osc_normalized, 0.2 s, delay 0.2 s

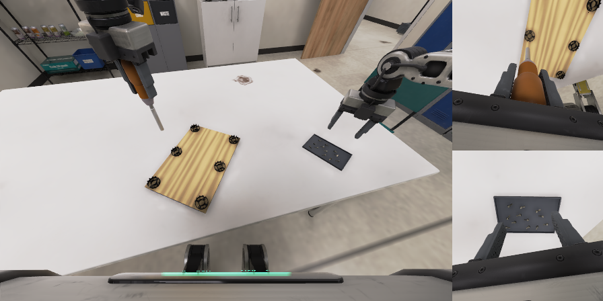R 483 -401 95, 0 0 -100, -53 -85 0, 74. L 440 191 265, 0 0 -100, -39 -92 0, 37. Base. Head 0 52. Camera 115 0 453, 62 0 -79, 0 -100 0

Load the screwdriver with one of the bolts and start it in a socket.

[-0.001, 0.003, -0.044, -0.002, -0.004, 0.645, 0.26, 0.000, 0.000, 0.000, 0.000, 0.000, 0.000, 0.51, 0.000, 0.000, 0.000, 0.000, 0.000]
